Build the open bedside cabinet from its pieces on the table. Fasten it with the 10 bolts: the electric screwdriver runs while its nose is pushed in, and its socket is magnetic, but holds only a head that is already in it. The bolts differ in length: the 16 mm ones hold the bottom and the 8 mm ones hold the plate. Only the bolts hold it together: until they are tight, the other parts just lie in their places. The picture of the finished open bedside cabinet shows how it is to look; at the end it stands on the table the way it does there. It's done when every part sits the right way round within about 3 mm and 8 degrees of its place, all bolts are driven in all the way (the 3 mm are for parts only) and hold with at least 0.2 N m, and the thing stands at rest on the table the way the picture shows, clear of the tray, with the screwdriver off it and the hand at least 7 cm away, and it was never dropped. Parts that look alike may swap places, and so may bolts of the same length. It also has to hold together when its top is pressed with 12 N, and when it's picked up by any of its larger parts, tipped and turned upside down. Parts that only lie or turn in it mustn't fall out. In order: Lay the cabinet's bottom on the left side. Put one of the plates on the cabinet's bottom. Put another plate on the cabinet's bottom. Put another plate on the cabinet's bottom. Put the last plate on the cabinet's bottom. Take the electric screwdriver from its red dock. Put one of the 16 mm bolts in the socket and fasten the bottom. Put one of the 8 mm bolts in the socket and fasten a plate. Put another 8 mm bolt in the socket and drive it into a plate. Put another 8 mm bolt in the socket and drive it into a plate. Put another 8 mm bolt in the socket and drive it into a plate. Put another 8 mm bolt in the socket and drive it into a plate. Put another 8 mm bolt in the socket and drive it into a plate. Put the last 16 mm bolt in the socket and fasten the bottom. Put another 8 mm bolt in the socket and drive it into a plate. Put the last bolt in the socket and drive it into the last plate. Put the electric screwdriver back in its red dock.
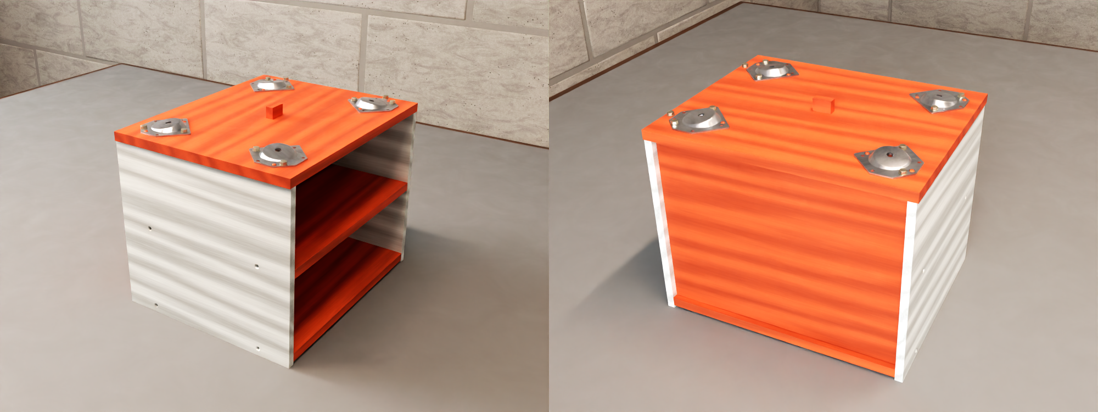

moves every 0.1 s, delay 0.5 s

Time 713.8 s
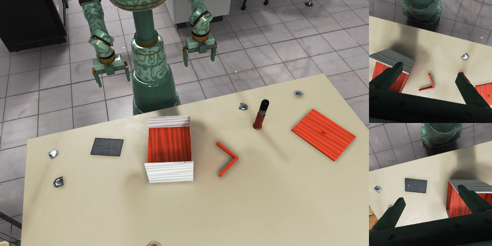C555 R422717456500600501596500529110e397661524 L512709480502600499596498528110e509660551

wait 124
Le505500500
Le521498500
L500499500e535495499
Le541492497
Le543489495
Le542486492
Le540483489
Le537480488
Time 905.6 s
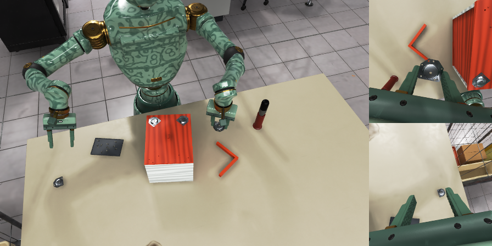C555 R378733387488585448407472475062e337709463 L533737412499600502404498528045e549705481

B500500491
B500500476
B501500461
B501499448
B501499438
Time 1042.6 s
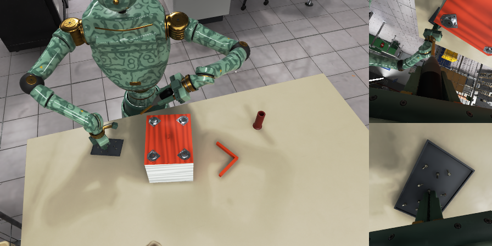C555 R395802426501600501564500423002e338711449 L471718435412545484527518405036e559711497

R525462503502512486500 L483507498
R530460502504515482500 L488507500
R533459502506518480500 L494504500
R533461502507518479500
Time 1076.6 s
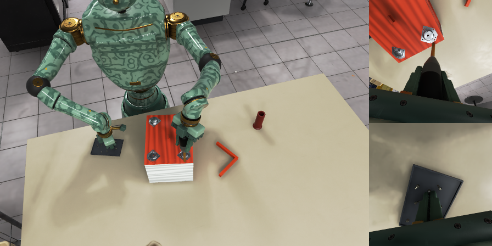C555 R404802427501600501547500412002e345712447 L496723382481595475576498435036e523695459

hold
hold
hold
L500506500
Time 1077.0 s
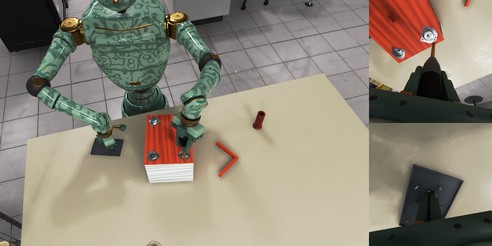C555 R404802427501600501547500412002e345712447 L496723382481595475576498435036e523695459

hold
hold
hold
hold
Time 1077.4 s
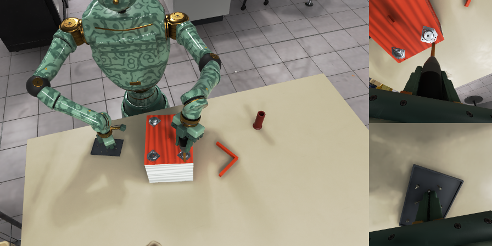C555 R404802427501600501547500412002e345712447 L496723382481595475576498435036e523695459

hold
hold
hold
L500506500
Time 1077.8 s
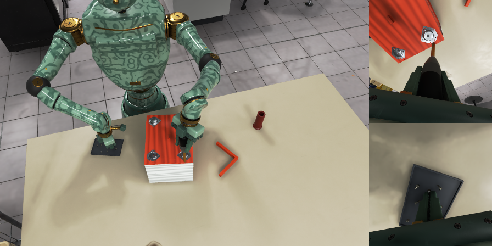C555 R404802427501600501547500412002e345712447 L496724382481595475577498436036e523695459

hold
hold
hold
hold
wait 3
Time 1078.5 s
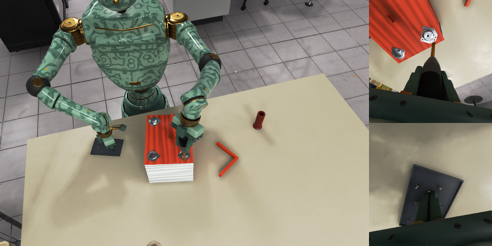C555 R404802427501600501547500412002e345712447 L496724382481595474576498435036e523696459

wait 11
Le496512498
hold
hold
hold
hold
hold
hold
hold
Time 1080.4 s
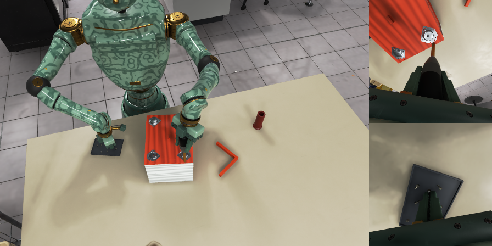C555 R404802427501600501547500412002e345712447 L496724382481595475576498435036e522698459

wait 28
R501495500500500500490 L501501500
R501485500 L501493500
R504473501500502498500 L499483501500501501500
R509463502501505494500 L496473504499503503500
R515457503502509488500 L489471516498505507500
R521454502503512484500 L481482532498509512500
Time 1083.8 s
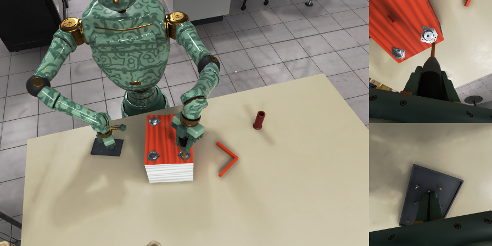C555 R404802427501600501547500412002e344712447 L496723382481595475576498435036e522697459

R527453503504514481500 L476491544497512517500
R531452504505515479500 L475495550497514520500
R531454504506514479500 L475495549496515521500
R529455503507512481500 L474495547495515522500
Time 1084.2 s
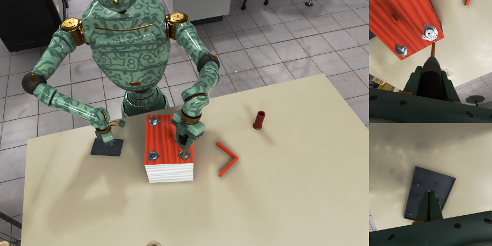C555 R407789427507600501543498410002e339705448 L495716383477594475574501433036e523694459

R526459503506510485500 L474495546494514522500
R523465504504507489500 L475495547494513522500
R520472504502503494500 L475498547493512521500
R515480502501501497500 L476502543493510518500
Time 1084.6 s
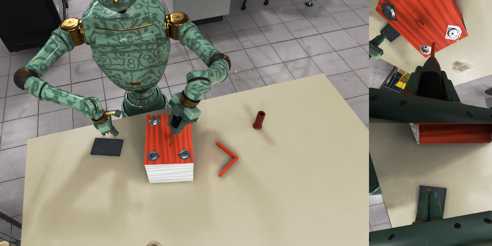C555 R419769429535594503522495403002e333704451 L485712401451584476560512421036e539705469

R510489500 L478507533495508513500
R504496500 L479512519498505508500
L481514508499502504500
L485513503
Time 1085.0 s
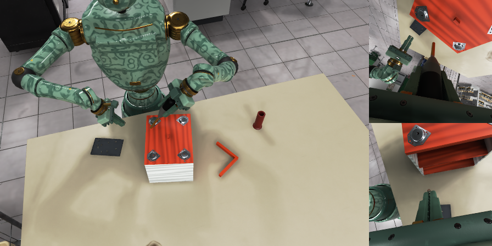C555 R429753430553585504508499400002e333703451 L474711420423561480538519410036e547720481

L490508502
hold
L499500501
hold
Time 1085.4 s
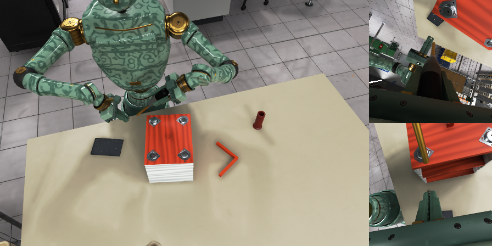C555 R433749430554584504508500400002e335702450 L465716431413546485527519405036e546730486

hold
hold
hold
hold
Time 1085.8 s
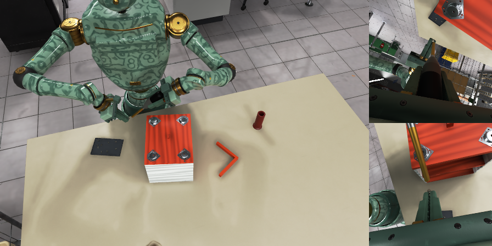C555 R433749430554584504508500400002e335702450 L462719431413546484526518405036e545732486

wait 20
R503497500
R507494499
R508493499
R508493499
R508492499
R509490500
R508491502
hold
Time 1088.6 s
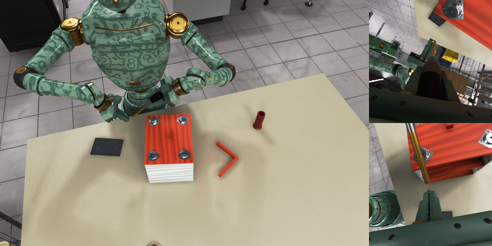C555 R435747430554584504508500400002e337701449 L462719431413546484527518405036e545732486

R503495501
hold
R500498500
R497501500
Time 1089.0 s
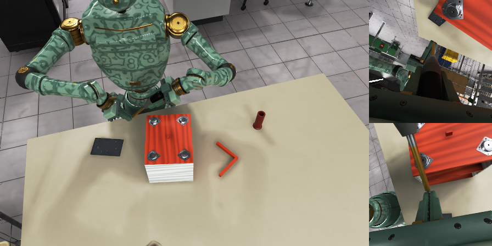C555 R438745429553585504508500400002e340700448 L462718431413546484527518405036e545732486

R497501501
R498500503
hold
R500499502500500500500
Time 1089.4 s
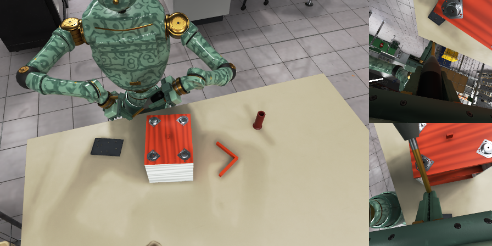C555 R438744430553585504508500400002e340700448 L462718431413546484527518405036e545732486

L500499500500500500500
hold
hold
hold
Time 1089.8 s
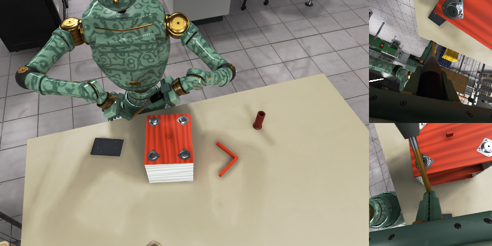C555 R437745430554584504508500400001e339700448 L462719431412546485526519405036e545732486

hold
hold
hold
hold
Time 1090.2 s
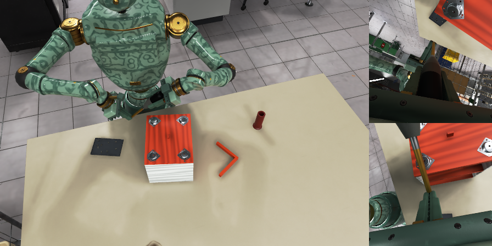C555 R437745430554584504508500400001e339700448 L462719431412546485526519405036e545732486

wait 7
R500499500
R500500499500500500514
R500500499500500500513
R500500500
R500500501 L500499501
hold
hold
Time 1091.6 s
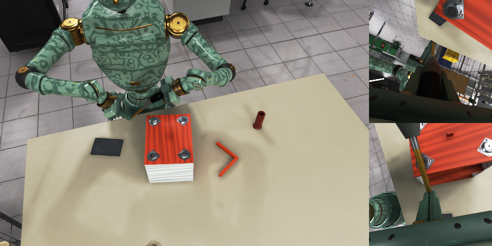C555 R437745430554584504508500400009e339700448 L462719431412546485526519405036e545732486

hold
hold
hold
hold
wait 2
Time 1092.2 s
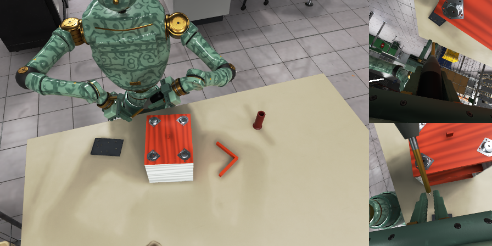C555 R437745430554584504508500400014e339700448 L462719431412546485526519405036e545732486

hold
hold
hold
hold
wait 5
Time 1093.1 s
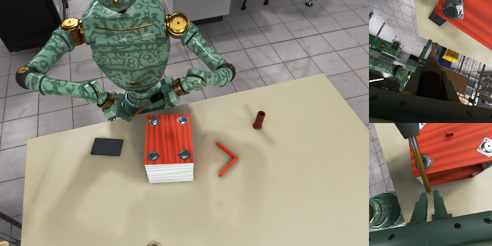C555 R437745430554584504508500400014e339700448 L462719431412546485526519405036e545732486

hold
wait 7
R494496500
R485492500
R477500498502504503500 L504494501
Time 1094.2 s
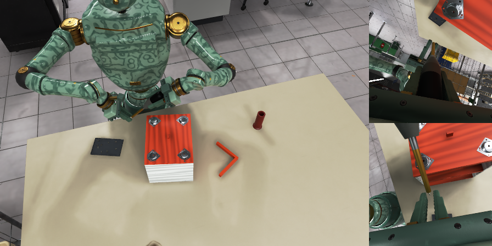C555 R437745430554584504508500400014e339700448 L462719431412546485526519405036e545732486

R472515496505510507500 L509487499
R471528496508517511500 L516484489500500495500
R471536497510521514500 L522486476500500489500
R468540497510524516500 L525489466501500482500
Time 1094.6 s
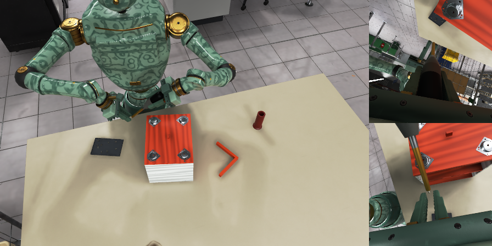C555 R434744429554584504508500400014e337700449 L462719431412546485526519405036e545732486

R467541496508526517500 L523493462501499477500
R467540495506527517500 L522496459500499474500
R469539495505527517500 L523500458500499474500
R470539495504526516500 L525501458501499474500
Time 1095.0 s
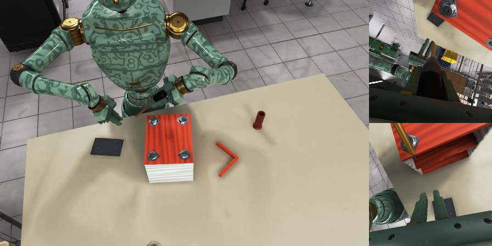C555 R422754428542591503485510402014e333700451 L468714426416553485527517405036e546724482

R473538495502523514500 L526501460501499475500
R477535497500518511500 L524502461501500478500
R482530499499511508500 L520505465500500484500
R488524499499506504500 L514509476499499490500
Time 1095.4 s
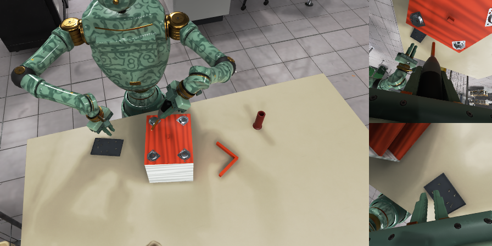C555 R409772425518598501445511417014e333703451 L478712409440579487532508406036e538706469

R495519499 L507513489
R499511501 L503510497
L500504500500500500500
hold
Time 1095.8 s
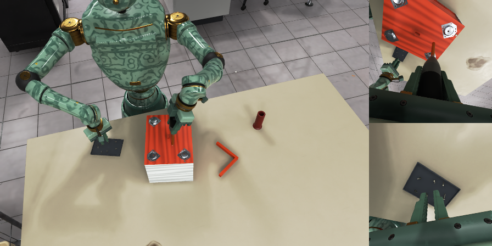C555 R399787424502600500424501435014e335708450 L488713392467594490533501406036e522693459

hold
L500499501
hold
hold
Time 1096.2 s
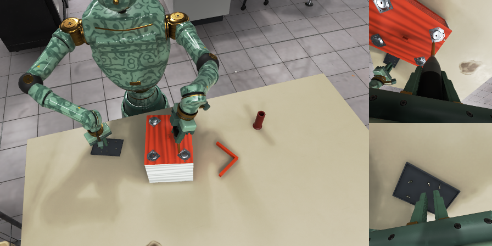C555 R398793423501600499423500437014e336711451 L490717389470595488534499406036e520694458

hold
hold
hold
hold
hold
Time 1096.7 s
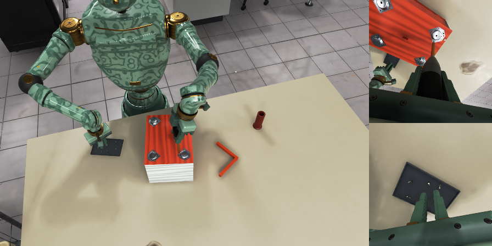C555 R398792423501600499423500437014e336711451 L490717389470595489534499406036e520694458

hold
hold
hold
hold
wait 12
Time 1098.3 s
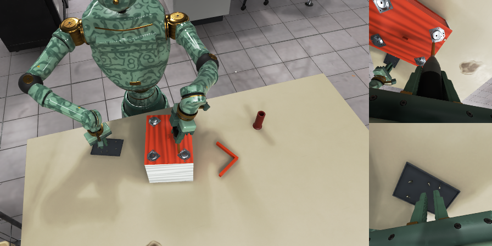C555 R398792423501600499423500437014e336711451 L490717389470595489534499406036e520694458

hold
hold
hold
hold
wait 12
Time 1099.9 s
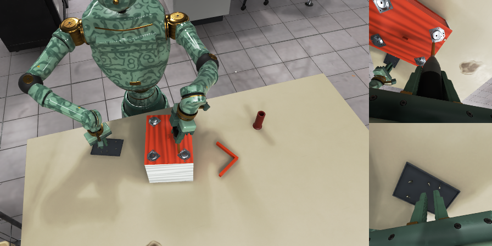C555 R398792423501600499423500437014e336711451 L490717389470595489534499406036e520694458

hold
hold
hold
hold
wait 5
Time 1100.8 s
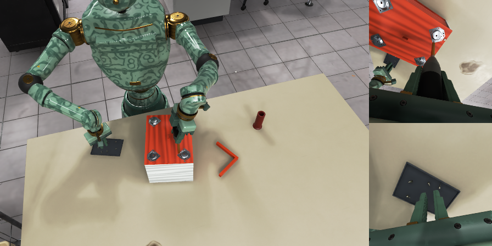C555 R398792423501600499423500437014e336711451 L490717389470595489534499406036e520694458

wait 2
R500502500500500500496 L500499501
R501510500500503500500 L500504501
R503518500500504501500 L500508501
R502519500500503501500 L500506500
R500515500500502500500
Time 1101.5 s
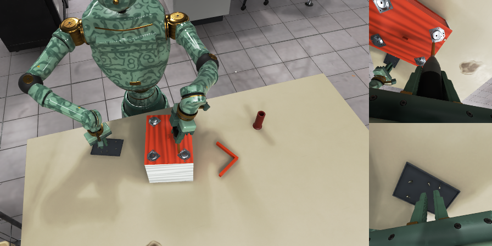C555 R398792423501600499423500437014e336711451 L490717389470595489534499406036e520694458

R499511501
R499508502
hold
hold
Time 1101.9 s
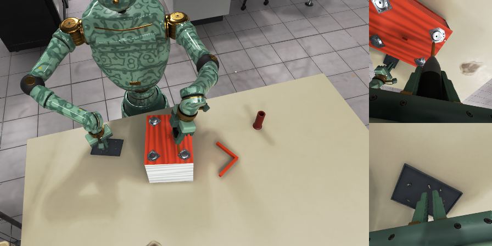C555 R398798423500600499420500439010e338715450 L490720389471595489534499406036e521696458

hold
hold
hold
hold
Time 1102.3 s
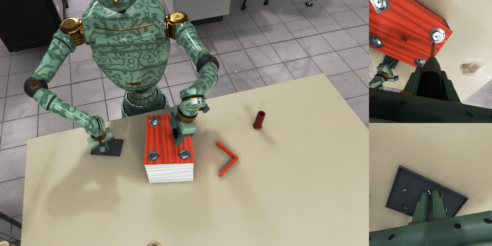C555 R398802423500600499420500441010e338718451 L490720389470595489534499406036e521696458

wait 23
L500499501
L499500501
L500500501
L501500501
L501500500
L500500500
L499500500
L498500501
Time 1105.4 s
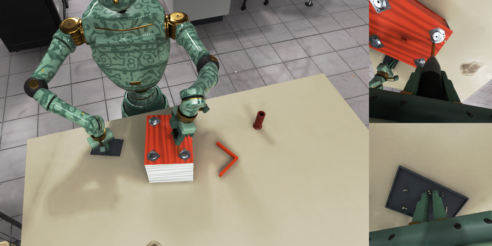C555 R398802423500600499420500441010e338718451 L490721389470595489534499406036e521696458

hold
L499500502
L500500502
L501500502
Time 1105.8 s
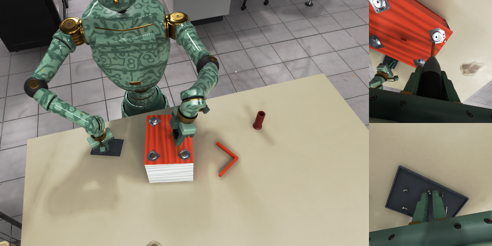C555 R398802423500600499420500440010e338718451 L490721389470595489534500406036e521697458

L502500501
hold
L501500500
L500500499
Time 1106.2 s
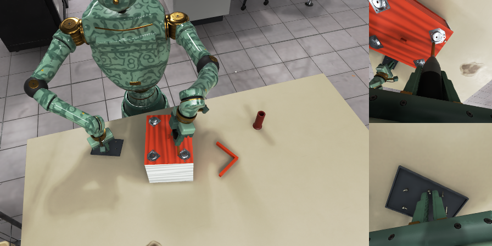C555 R398802423500600499420500440010e338718451 L490721389471595488534499406036e521697458

L499500499
L498499499
L499499500
L500499501
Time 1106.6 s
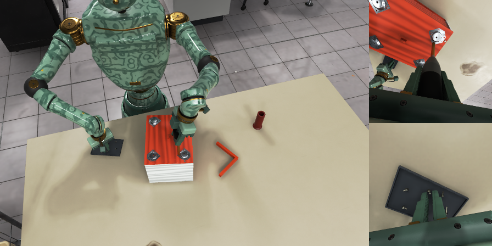C555 R398802423500600499420500440010e338718451 L490721389470595488534499406036e521697458

hold
hold
L500499501
hold
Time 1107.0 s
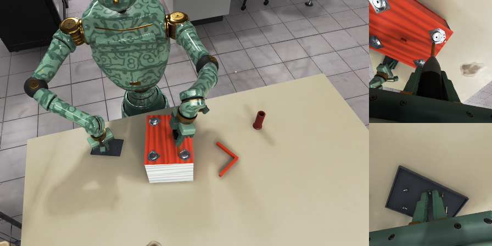C555 R398802423500600499420500440010e338718451 L490721389471595489534500406036e520697458

hold
hold
L500501501
L500502501
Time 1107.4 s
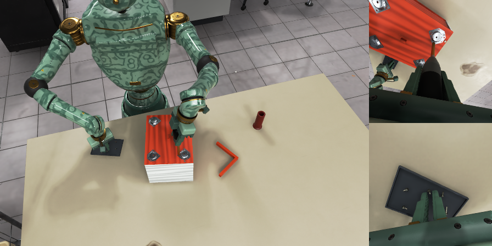C555 R398802423500600499420500440010e338718451 L490721389471595489534499406036e521697458

L500504500
L500504500
L500504500
hold
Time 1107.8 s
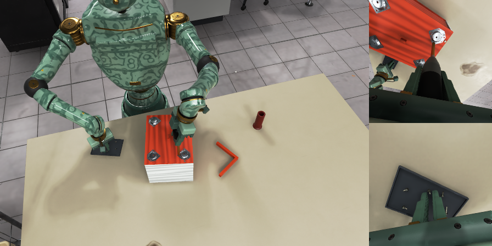C555 R398802423500600499420500440010e338718451 L490721389471595488534499406036e521697458

hold
hold
hold
hold
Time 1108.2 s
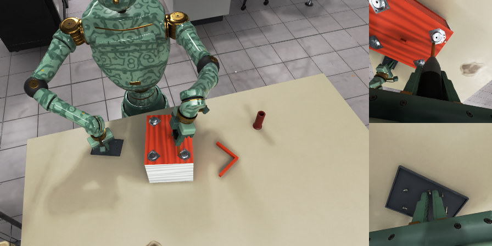C555 R398802423501600499420500440010e338718451 L490722389471595488534499406036e521697458

L500503500
L500504500
hold
L500504500
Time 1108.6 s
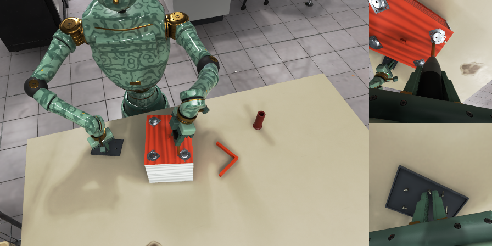C555 R398802423501600499420500440010e338718451 L490722389471595488534499406036e521698458

L500504500
L500504500
L500505500
hold
